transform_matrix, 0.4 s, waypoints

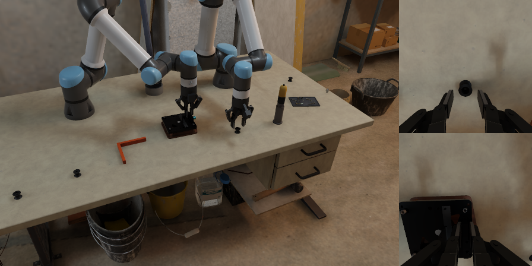R 376 58 832, 0 -1 -100, 11 99 -1, 14. L 531 244 815, -1 0 -100, -9 -100 0, 44. Camera 1672 -469 1715, -74 33 -59, 40 91 1
right matrix: -0.994 0.106 -0.002 0.376 0.106 0.994 -0.006 0.058 0.001 -0.006 -1.000 0.832; gripper: 0.014
left matrix: 0.996 -0.085 -0.009 0.531 -0.085 -0.996 0.004 0.244 -0.009 -0.003 -1.000 0.815; gripper: 0.044

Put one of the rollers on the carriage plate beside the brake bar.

left matrix: 0.996 -0.085 -0.009 0.531 -0.085 -0.996 0.004 0.244 -0.010 -0.003 -1.000 0.787; gripper: 0.041
